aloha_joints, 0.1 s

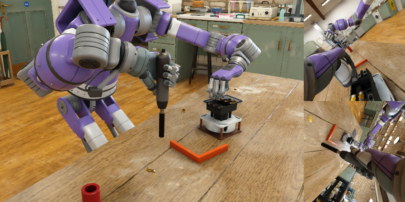R joints 73 65 -11 77 123 -83 -142, 573 -376 1042, 87 35 -36, -42 90 -15, 0, tips 65 96 79, 21 36 80, 5 32 72, -11 30 66. L joints 98 30 -67 86 113 -63 -62, 507 -32 885, -1 -32 -95, 22 92 -32, 0, tips 18 -41 105, 19 -53 107, 7 -45 63, -10 -43 56. Torso joints 351. Base. Camera 883 -948 1254, -53 77 -36, 82 57 0
[1.707, 0.528, -1.178, 1.501, 1.978, -1.107, -1.086, 0.00, 0.018, -0.041, 0.105, 0.019, -0.053, 0.107, 0.007, -0.045, 0.063, -0.010, -0.043, 0.056, 1.275, 1.129, -0.188, 1.348, 2.143, -1.441, -2.481, 0.00, 0.065, 0.096, 0.079, 0.021, 0.036, 0.080, 0.005, 0.032, 0.072, -0.011, 0.030, 0.066, 0.351, 0.000, 0.000, 0.000]

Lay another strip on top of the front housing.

[1.716, 0.532, -1.204, 1.496, 1.987, -1.090, -1.096, 0.00, 0.018, -0.043, 0.104, 0.020, -0.050, 0.105, 0.007, -0.045, 0.063, -0.010, -0.043, 0.056, 1.280, 1.131, -0.191, 1.349, 2.142, -1.444, -2.475, 0.00, 0.064, 0.096, 0.080, 0.021, 0.036, 0.078, 0.005, 0.033, 0.069, -0.011, 0.032, 0.063, 0.350, 0.000, 0.000, 0.000]
